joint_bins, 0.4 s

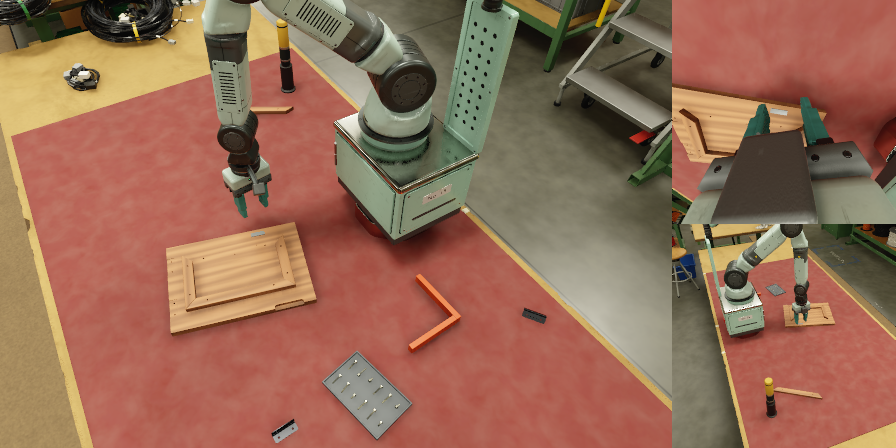R joints 18 44 -1 133 17 3 48, 316 -137 834, 0 0 -100, -99 -10 -1, 46. Camera 552 655 1690, -33 -57 -76, -86 51 -1

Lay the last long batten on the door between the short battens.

175 131 129 114 90 139 82 125
